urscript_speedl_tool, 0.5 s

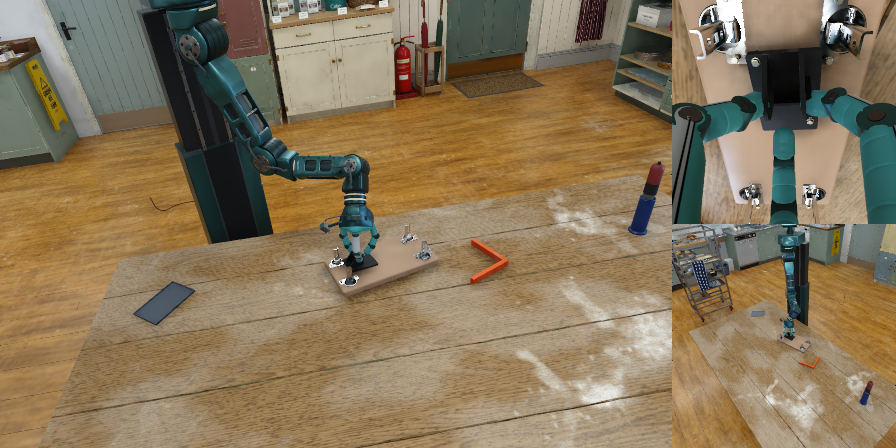R -20 799 1016, 1 100 0, 14 0 99, 28, tips 0 -22 153, 21 12 153, -17 10 152. Base. Camera 870, -6 56 82, 99 11 0

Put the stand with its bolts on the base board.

speedl(in_tool([0.005, -0.007, -0.002, -0.04, -0.19, 0.11]), a=5)
rq_move(210)
set_thumb([0.000, 0.000, 0.000])
set_index([0.000, 0.000, 0.000])
set_middle([0.000, 0.000, 0.000])
set_base([0.000, 0.000, 0.000])
